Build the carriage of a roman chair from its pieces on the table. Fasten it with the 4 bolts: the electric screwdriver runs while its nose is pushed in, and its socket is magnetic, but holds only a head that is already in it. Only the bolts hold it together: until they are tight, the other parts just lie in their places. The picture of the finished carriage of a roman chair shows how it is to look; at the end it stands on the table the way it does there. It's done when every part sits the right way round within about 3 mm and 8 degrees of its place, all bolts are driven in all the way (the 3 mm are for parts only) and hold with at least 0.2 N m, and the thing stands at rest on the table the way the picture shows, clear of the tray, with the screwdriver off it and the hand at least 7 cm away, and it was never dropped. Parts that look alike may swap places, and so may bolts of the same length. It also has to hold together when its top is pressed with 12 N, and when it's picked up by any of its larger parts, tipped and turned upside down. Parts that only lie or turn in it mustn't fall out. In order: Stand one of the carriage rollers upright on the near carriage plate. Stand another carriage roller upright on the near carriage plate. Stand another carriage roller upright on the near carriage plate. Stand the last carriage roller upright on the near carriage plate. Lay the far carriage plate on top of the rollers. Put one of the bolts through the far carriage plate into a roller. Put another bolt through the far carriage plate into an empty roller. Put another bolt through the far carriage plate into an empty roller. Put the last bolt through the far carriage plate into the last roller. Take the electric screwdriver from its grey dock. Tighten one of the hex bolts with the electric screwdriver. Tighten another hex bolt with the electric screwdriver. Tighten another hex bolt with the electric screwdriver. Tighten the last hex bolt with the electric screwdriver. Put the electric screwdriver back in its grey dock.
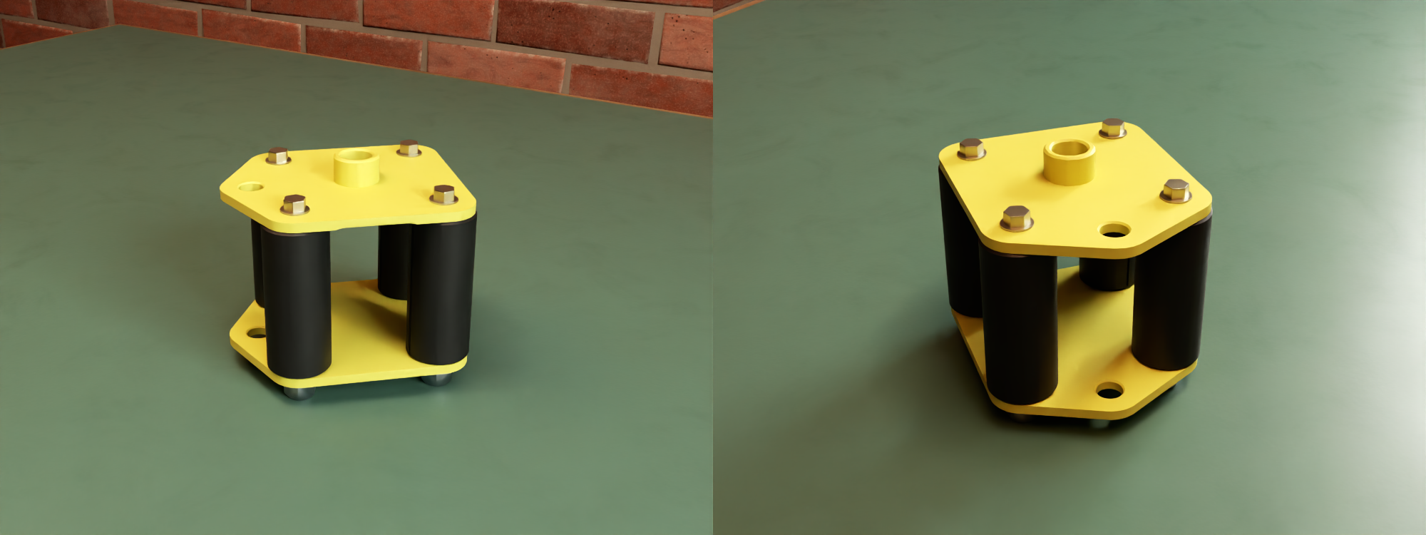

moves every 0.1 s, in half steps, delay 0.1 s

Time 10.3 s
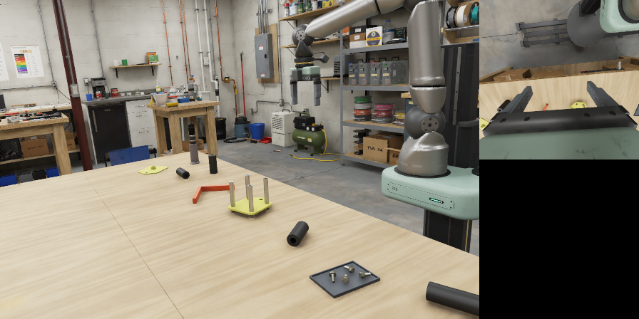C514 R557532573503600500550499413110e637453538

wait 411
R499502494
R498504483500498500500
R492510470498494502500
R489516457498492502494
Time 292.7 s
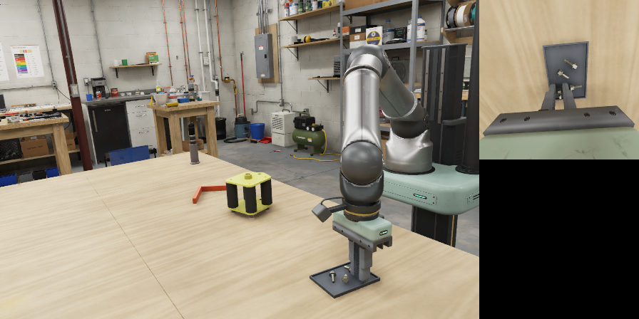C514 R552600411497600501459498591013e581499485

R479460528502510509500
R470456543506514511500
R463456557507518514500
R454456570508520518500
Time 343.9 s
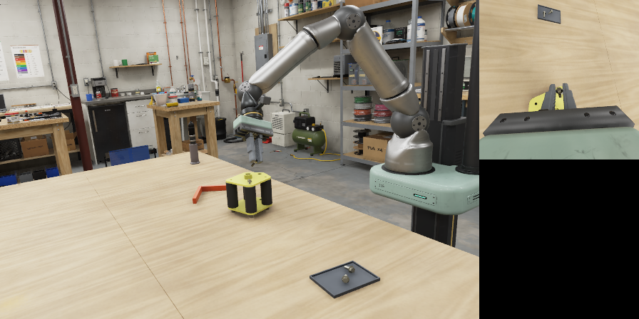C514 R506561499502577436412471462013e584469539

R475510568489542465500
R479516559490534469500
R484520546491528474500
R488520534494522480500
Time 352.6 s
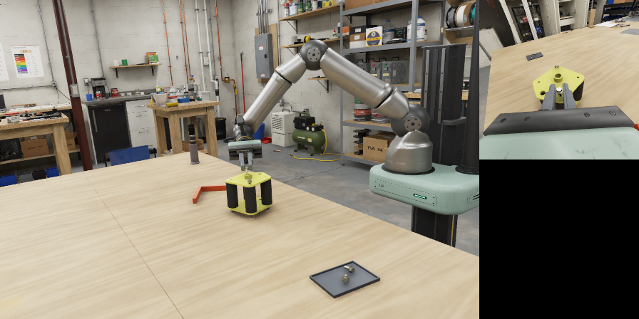C514 R499572521500530405400502500013e563490563

hold
R500500500
hold
hold
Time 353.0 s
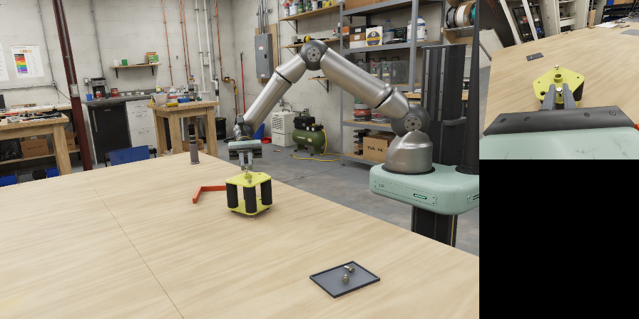C514 R499572521500530405400502500013e563490563

hold
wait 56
R500502500498500500500
R502506500496500501500
R502508500
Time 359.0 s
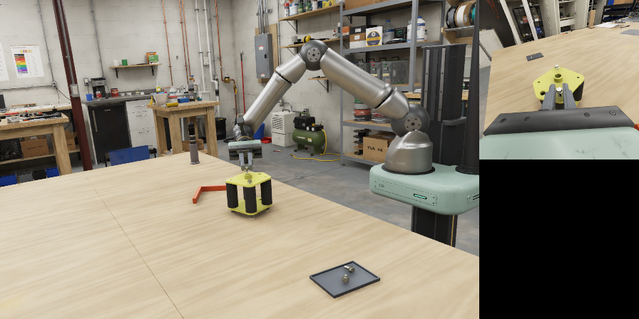C514 R499572521500529404400502500013e562491564

R500508500
R500508500
R500508500
hold
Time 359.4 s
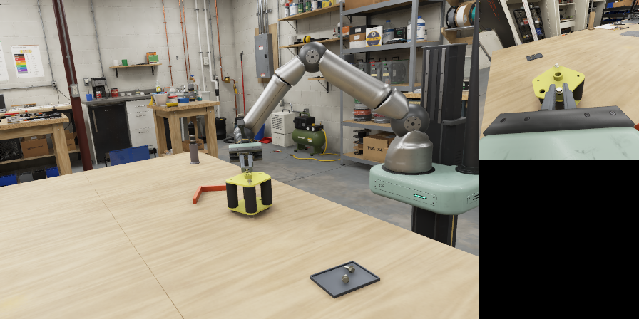C514 R499574522500528404400501500013e562492564

R500504498
hold
R502502500
R502504502
R499504504
R498504502
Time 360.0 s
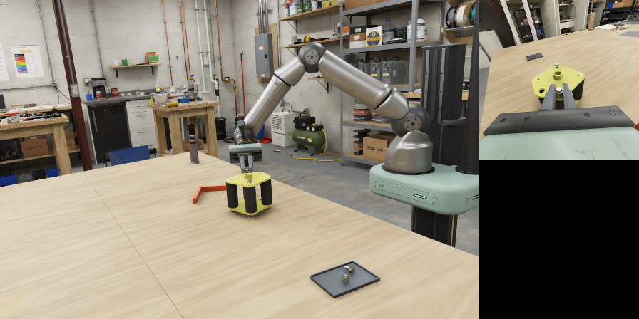C514 R499574522500528404400501501013e562492564

hold
R498502500
hold
hold
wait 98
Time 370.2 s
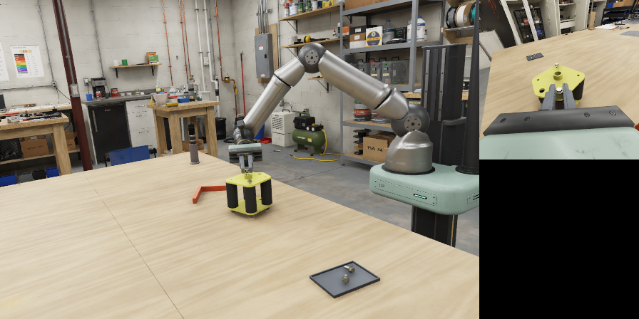C514 R499574522500528404400502500013e561492564

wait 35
R498502500500500500514
R498502500500500500507
hold
hold
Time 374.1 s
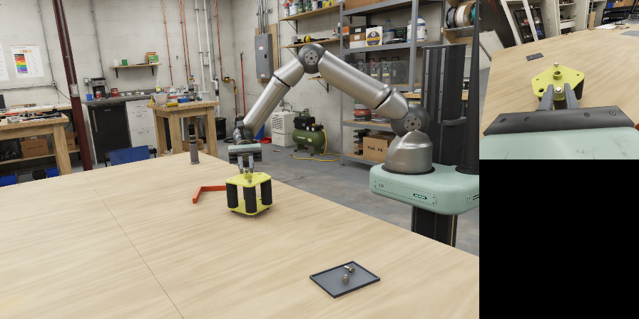C514 R499574522500528404400502500020e561493564

R500498500
R502492502
R503484503502500500500
R505478497504500499500
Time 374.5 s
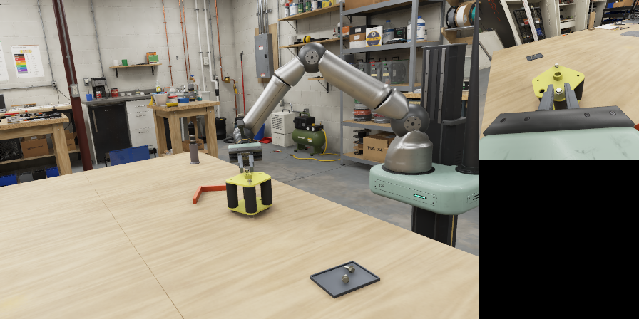C514 R499573522500528404400502500020e562492564

R508474483507500497500
R513470468511502498500
R520472455517502498500
R526478438521502496500
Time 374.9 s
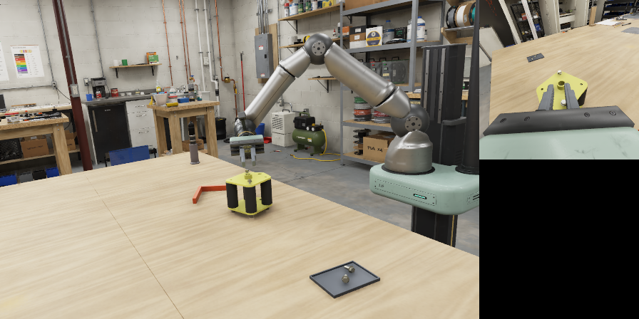C514 R501567517500535406400503501020e566486561

R529486422524502495500
R533496413526502493500
R534504411528504494500
R533510413528504496500
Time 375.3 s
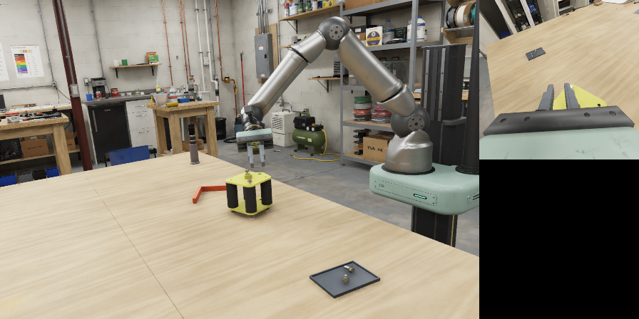C514 R508565499500552414400507504020e575475549

R533514413528504496500
R534520411528504496500
R536524412528506496500
R534526411528506496500
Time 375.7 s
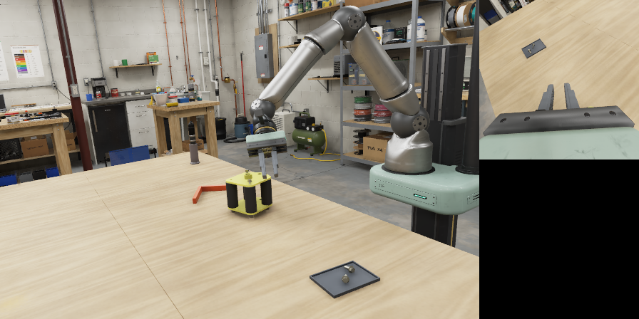C514 R515569480500568427401509509020e583470537

R534528411526504495500
R532528411526506495500
R531528413527506498500
R531528413527506498500
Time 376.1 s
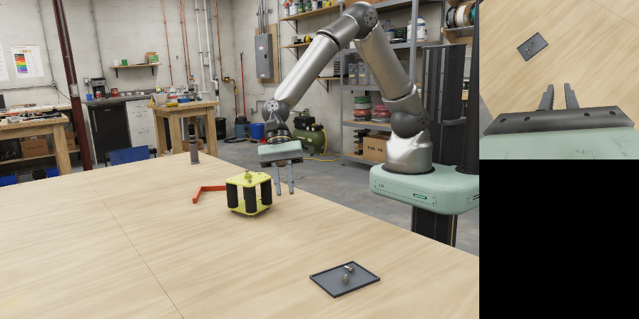C514 R524576457500583445402510516020e588470519

R531528415527506498500
R533530415527506498500
R535528416527506498500
R535526414527506500500
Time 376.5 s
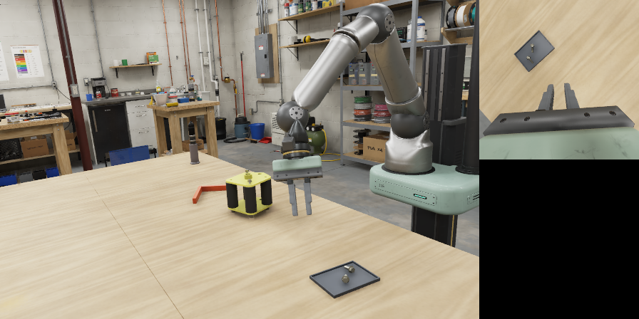C514 R530582441500592461403509521020e592474506

R538526412527508500500
R535528414527508500500
R532528419527506500500
R528526426523506499500
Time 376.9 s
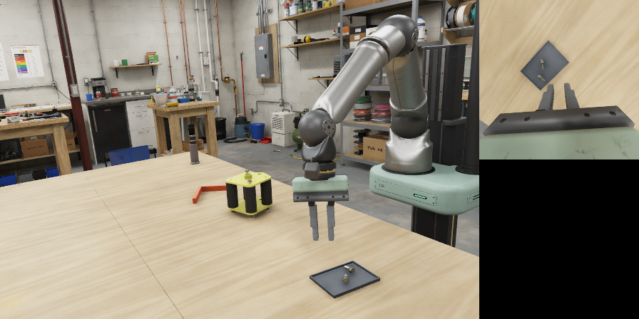C514 R538588422499598481404504527020e598484486

R524524438520506500500
R519522451516504501500
R516520463510502500500
R509514475506502499500
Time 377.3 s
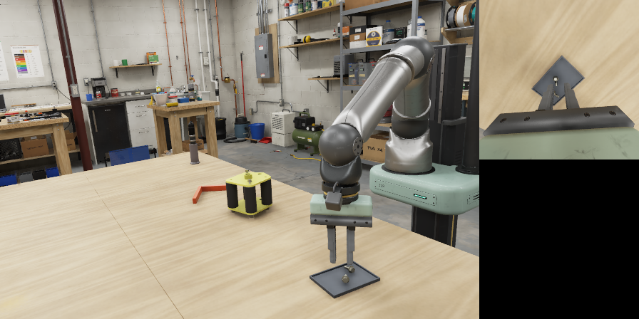C514 R543593409498600496405500531020e602498472

R503510486504502499500
hold
hold
hold
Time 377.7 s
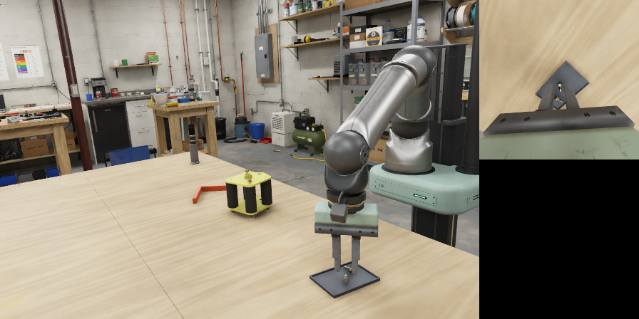C514 R544595406499600498405500532020e601503469

hold
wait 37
R498504500
R498510500
R498518498502500500500
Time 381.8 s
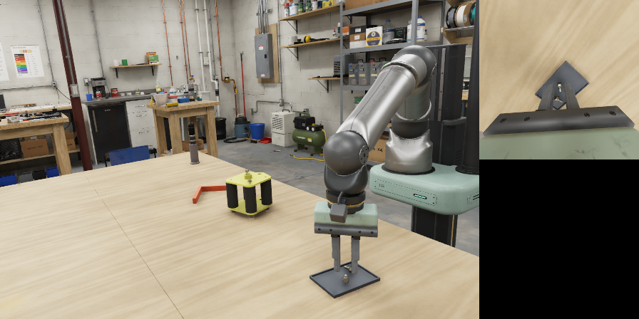C514 R543596406499600498405500532020e601503469

R498524498
R498524500
R498520502
R500514500
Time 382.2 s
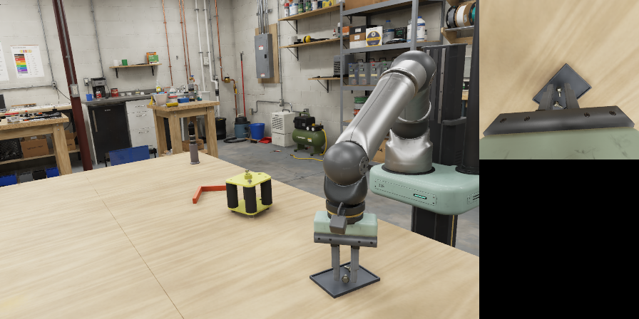C514 R543600406499600499405499532020e601506467

R500508500
R500504500
hold
R500502500500502500480
hold
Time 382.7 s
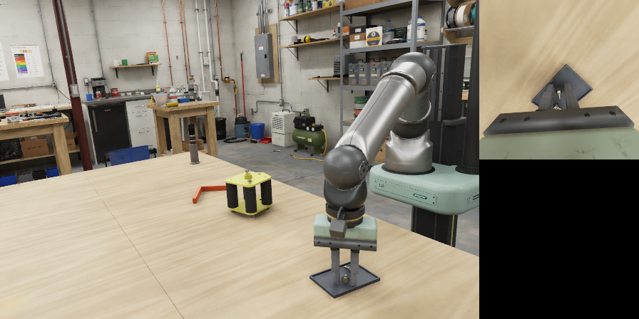C514 R543602406499600499405499532020e600507467

hold
hold
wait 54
R500500500
R500494500
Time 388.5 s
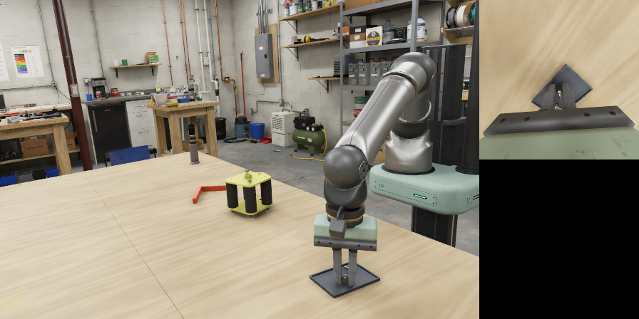C514 R543602406499600499405499533013e600507467

R499482506
R497472514496498501500
R492468527494496501500
R489462541490496500500
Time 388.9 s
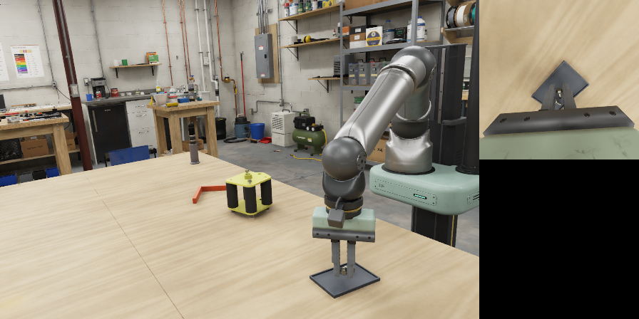C514 R543597408498600497405499532013e601503469

R484460554486496499500
R479462567484494500500
R475466576482492500500
R475466585477492501500
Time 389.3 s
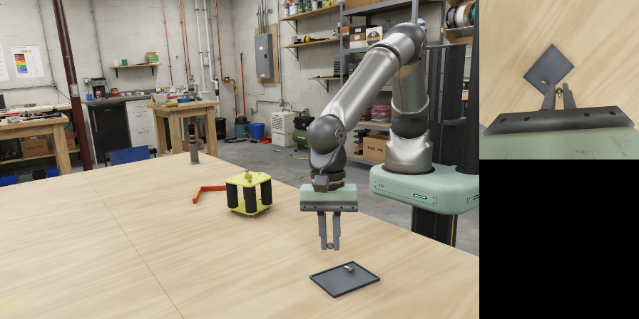C514 R539589421498599485404502527013e600489479

R475466587477492501500
R473468586477492501500
R471470586477490501500
R470470590477490501500
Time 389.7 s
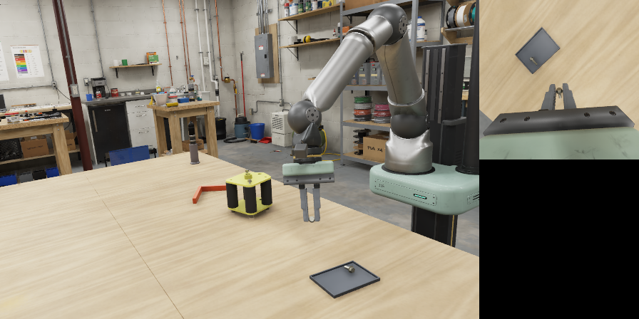C514 R533582440498595468402505521013e597476498

R472472590479492504500
R474474592479492504500
R472474592477492503500
R470476592477492503500
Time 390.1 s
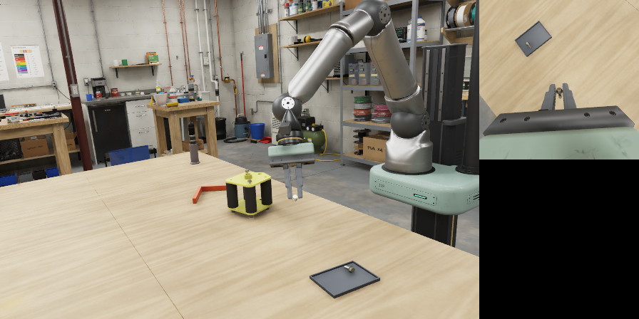C514 R527575461498588452401505513013e593468516

R470478590477492503500
R470478590477492503500
R472478590476492505500
R472478588476492505500
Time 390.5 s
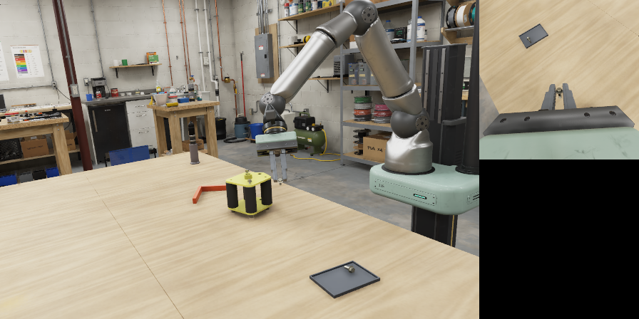C514 R520570481499577437400504507013e590466531

R473482584478494505500
R477488579481494504500
R481494568483496504500
R484500552485496503500
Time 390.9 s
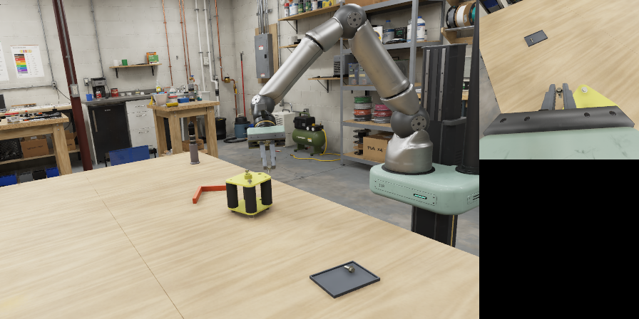C514 R515566499499566425400501502013e585468541

R488502534489498502500
R493506521496498501500
R497506512498498502500
hold
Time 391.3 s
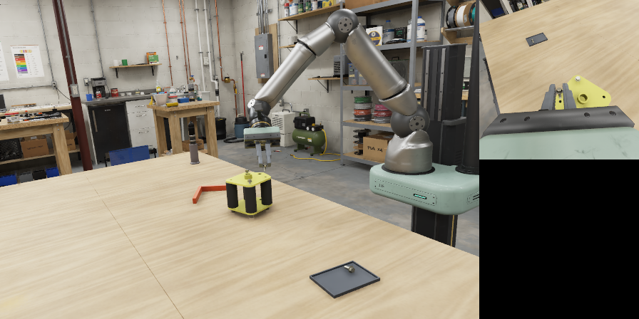C514 R513567506500561421400499500013e581470546

hold
R500500500
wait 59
R502506502500502498500
R501514504
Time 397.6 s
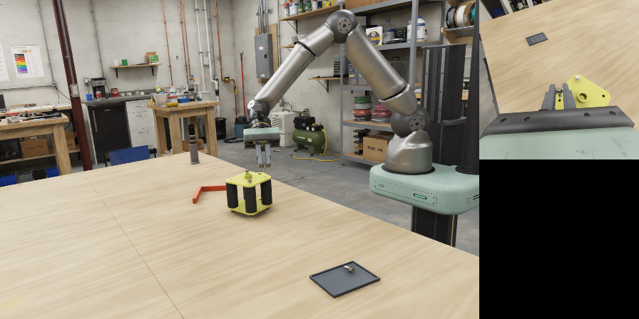C514 R512567506500561421400499500013e581471547

R501518504500500498500
R501518504501500496500
R500512502
R500508500
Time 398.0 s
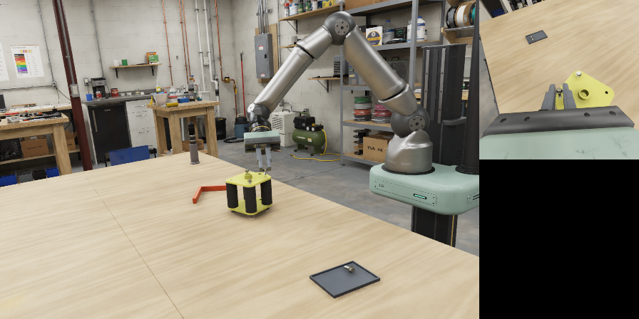C514 R513571507500561421400501500013e579472547

R500506500
R500504500
R500504498
hold
